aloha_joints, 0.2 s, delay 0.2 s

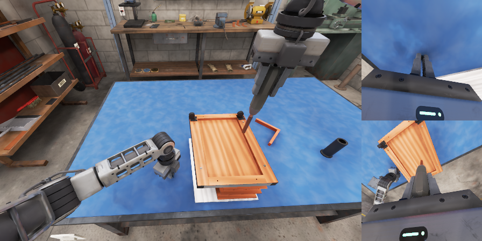R joints 106 48 -84 103 -76 104 -110, 423 -206 1171, 0 0 -100, -21 -98 0, 29. L joints 35 15 -63 82 42 -86 -67, 391 42 774, -4 -7 -100, 85 -53 0, 7. Torso joints 490. Base. Head 0 45. Camera 122 0 1366, 71 0 -71, 0 -100 0
[0.607, 0.270, -1.098, 1.440, 0.728, -1.497, -1.176, 0.06, 1.847, 0.835, -1.472, 1.796, -1.320, 1.820, -1.926, 0.26, 0.490, 0.000, 0.000, 0.000, -0.001, 0.785]

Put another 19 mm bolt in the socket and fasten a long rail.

[0.623, 0.273, -1.125, 1.440, 0.678, -1.518, -1.154, 0.06, 1.849, 0.834, -1.471, 1.796, -1.319, 1.821, -1.925, 0.00, 0.490, 0.000, 0.000, 0.000, -0.003, 0.785]
